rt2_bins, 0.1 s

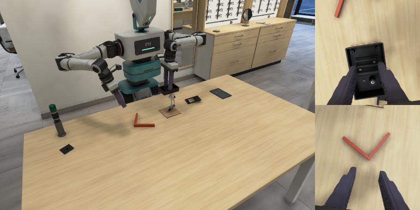R 400 -343 191, 3 33 -94, 100 -8 0, 47. L 412 -25 210, -4 -4 -100, -100 9 4, 43. Base. Camera 1342 -708 784, -71 46 -53, 56 83 -3

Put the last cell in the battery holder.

0 128 128 128 128 128 128 162 128 128 127 128 126 128 172 128 128 128
